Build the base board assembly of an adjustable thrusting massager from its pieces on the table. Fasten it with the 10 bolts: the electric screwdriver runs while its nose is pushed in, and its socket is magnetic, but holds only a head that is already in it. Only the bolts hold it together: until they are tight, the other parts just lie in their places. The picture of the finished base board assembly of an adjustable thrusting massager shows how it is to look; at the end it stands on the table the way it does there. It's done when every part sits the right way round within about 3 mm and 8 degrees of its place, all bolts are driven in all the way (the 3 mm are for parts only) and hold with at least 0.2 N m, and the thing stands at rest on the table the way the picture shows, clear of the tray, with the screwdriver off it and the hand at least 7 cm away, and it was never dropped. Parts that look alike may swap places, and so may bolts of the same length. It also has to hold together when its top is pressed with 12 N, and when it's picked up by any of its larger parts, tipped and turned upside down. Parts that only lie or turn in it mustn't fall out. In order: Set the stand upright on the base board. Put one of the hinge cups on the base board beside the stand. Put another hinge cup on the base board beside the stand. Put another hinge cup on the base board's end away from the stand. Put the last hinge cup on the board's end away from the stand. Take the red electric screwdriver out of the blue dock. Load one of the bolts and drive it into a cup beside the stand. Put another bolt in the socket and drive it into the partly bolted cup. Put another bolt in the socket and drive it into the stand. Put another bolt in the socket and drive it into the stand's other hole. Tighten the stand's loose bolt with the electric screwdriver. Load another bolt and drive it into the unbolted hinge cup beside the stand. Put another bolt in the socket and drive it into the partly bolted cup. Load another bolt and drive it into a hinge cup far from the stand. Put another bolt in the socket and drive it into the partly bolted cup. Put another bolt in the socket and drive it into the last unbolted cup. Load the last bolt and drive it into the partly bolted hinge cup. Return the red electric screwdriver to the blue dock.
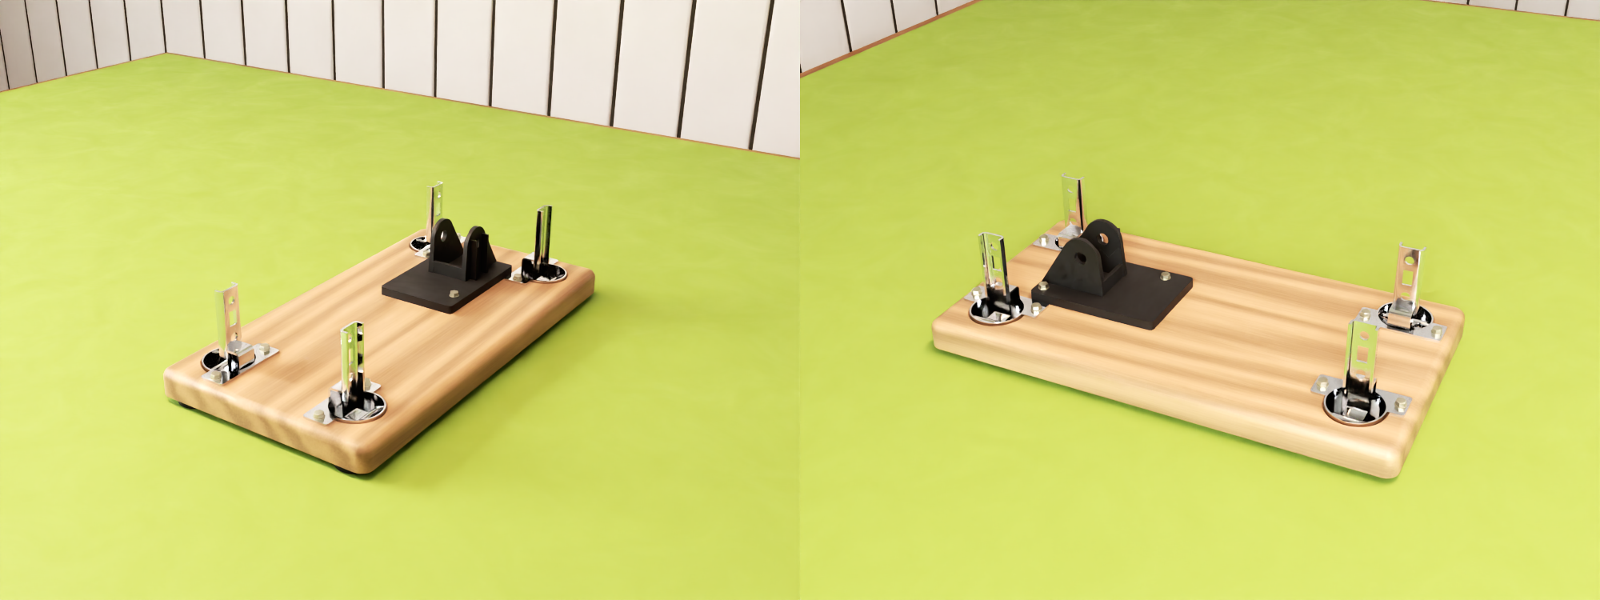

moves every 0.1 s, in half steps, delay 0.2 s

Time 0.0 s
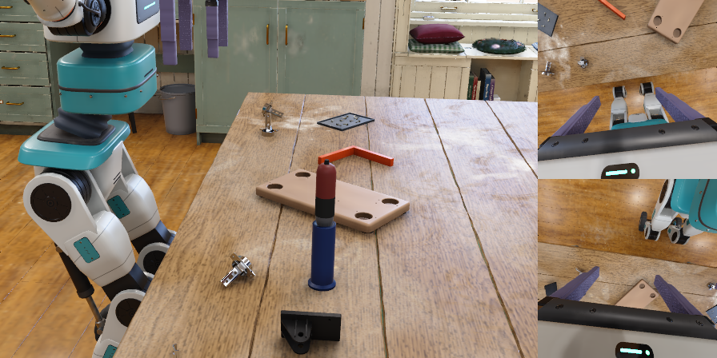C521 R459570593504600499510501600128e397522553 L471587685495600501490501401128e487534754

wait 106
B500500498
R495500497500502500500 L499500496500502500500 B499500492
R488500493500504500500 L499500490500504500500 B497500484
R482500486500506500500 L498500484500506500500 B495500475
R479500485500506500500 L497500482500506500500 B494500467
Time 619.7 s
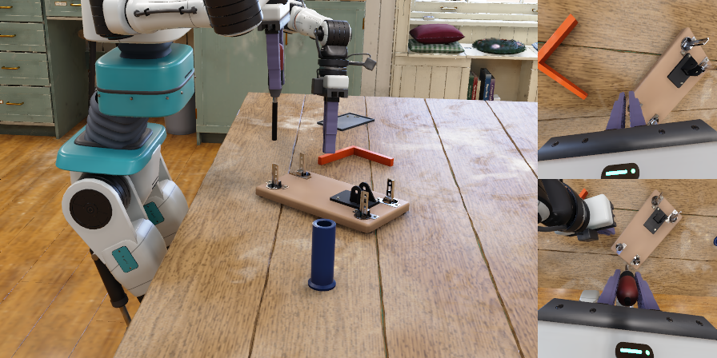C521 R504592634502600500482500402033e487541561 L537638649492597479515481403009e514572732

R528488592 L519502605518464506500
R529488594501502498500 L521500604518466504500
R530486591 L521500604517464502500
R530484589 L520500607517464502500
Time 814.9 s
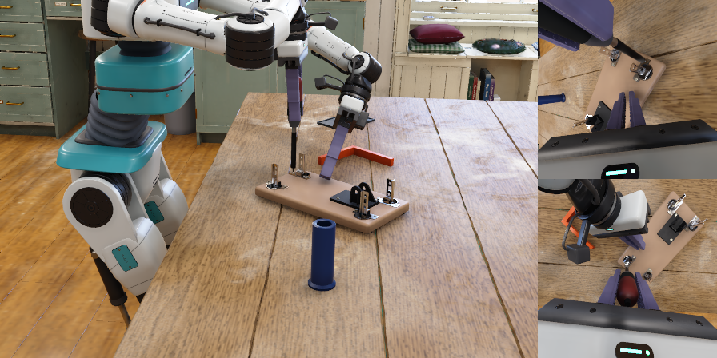C521 R515613640504600499482500402032e492559569 L532644624470582451501551586009e512574716

R498498501
R498500501
R499500498
hold
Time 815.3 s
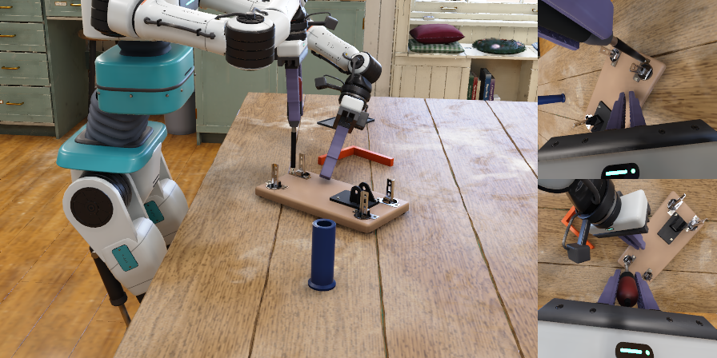C521 R514613641504600500482500402032e492559569 L532644624470582451501551586009e512574716

R501500498
R503500497
R504500499
R504500501
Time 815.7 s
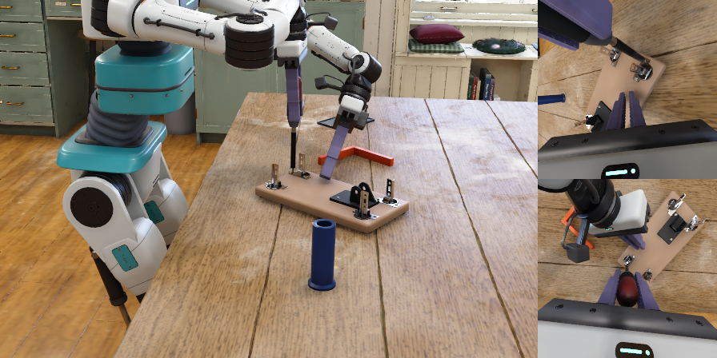C521 R515613640504600500482500402032e492559568 L532644624470582451501551586009e512574716

R503500503
R501500504
R499500504
R496500501
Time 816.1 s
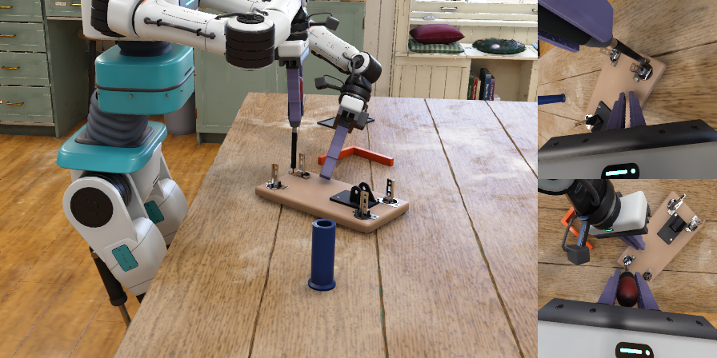C521 R515613640503600499482500402032e492559569 L532644624470582451501551586009e512574716

hold
R499500496
R500500494
R503500495
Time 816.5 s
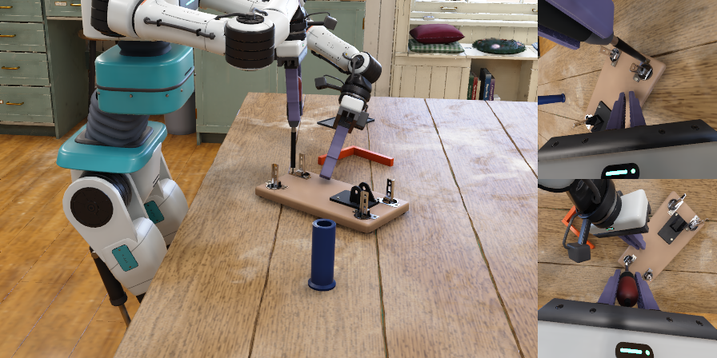C521 R514613641504600500482501402032e492559568 L532644624470582451501551586009e512574716

hold
R506500500
R505500503
R502500506
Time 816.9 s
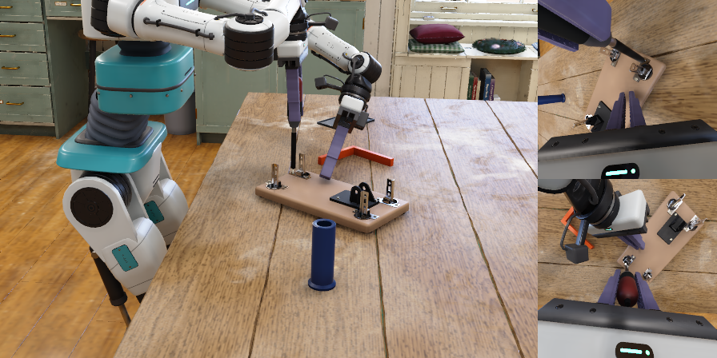C521 R515613640503600500482500402032e492559568 L532644624470582451501551586009e512574716

R500500506
R499500502
R497500497
hold
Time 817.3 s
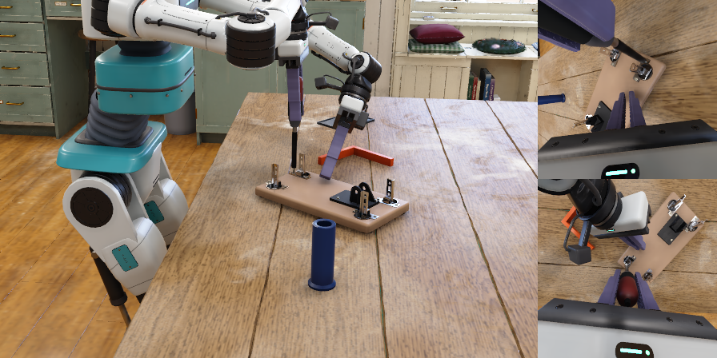C521 R515613641504600499482500402032e493559569 L532644624470582451501551586009e512574716

hold
hold
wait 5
Re500532506
hold
